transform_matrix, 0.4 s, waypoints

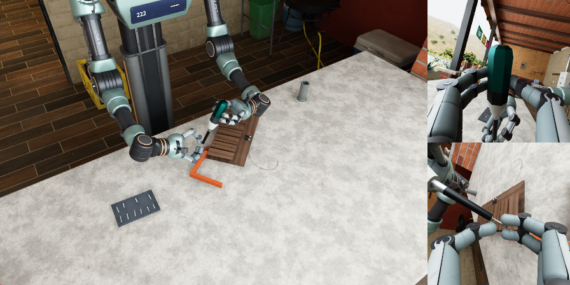R 521 -71 112, 7 91 -40, 49 -38 -79, 5, tips 0 -12 129, 12 11 131, -12 11 131. L 548 -11 257, 18 -91 37, -97 -11 22, 27, tips 0 23 145, 12 -21 147, -12 -21 146. Base. Camera 1252 -496 964, -59 39 -70, 55 84 0
right matrix: 0.871 0.486 0.066 0.521 0.144 -0.382 0.913 -0.071 0.469 -0.786 -0.403 0.112; gripper: 0.005; thumb: 0.000 -0.012 0.129; index: 0.012 0.011 0.131; middle: -0.012 0.011 0.131
left matrix: 0.158 -0.970 0.184 0.548 0.401 -0.107 -0.910 -0.011 0.902 0.218 0.372 0.257; gripper: 0.027; thumb: 0.000 0.023 0.145; index: 0.012 -0.021 0.147; middle: -0.012 -0.021 0.146
base: 0.000 0.000 0.000

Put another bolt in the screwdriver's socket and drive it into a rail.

right matrix: 0.878 0.476 0.061 0.519 0.145 -0.383 0.912 -0.085 0.457 -0.792 -0.405 0.117; gripper: 0.006
left matrix: 0.159 -0.970 0.184 0.546 0.403 -0.106 -0.909 -0.004 0.902 0.218 0.374 0.268; gripper: 0.012; thumb: 0.000 -0.003 0.134; index: 0.012 0.002 0.138; middle: -0.012 -0.001 0.138
